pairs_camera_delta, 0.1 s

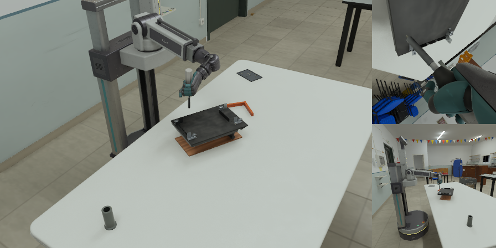R -45 -159 1737, -98 19 4, 15 87 -46, 0, tips 37 65 102, 19 31 74, 5 29 74, -9 26 69, -21 27 69. Base. Camera 1103, -4 -82 -57

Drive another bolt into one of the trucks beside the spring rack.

position x=-19 y=+7 z=-13 rotation rx=-1.1 ry=+4.2 rz=+0.2 thumb thumb_x=-3 thumb_y=+6 thumb_z=-3 index index_x=+0 index_y=-1 index_z=-10 middle middle_x=+0 middle_y=+0 middle_z=-2 ring ring_x=-1 ring_y=+3 ring_z=-17 little little_x=+3 little_y=+1 little_z=-16 | base forward=+0 left=+0 turn_left=+0.0
